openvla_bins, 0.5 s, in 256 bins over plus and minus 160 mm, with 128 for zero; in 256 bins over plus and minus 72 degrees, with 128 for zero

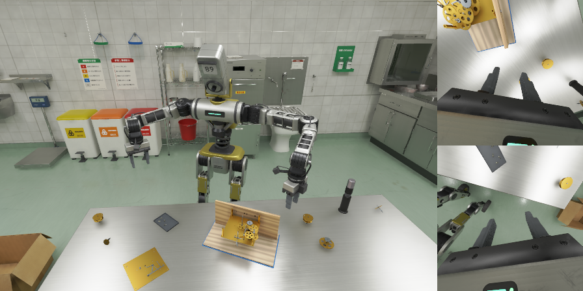R -404 93 1197, 1 89 45, -85 25 -47, 63. L 311 243 979, 1 90 45, 73 -31 61, 44. Base. Camera 1650, 0 -90 -44

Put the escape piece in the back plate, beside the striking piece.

114 120 146 128 133 131 146 101 134 117 128 134 130 103 109 129 118
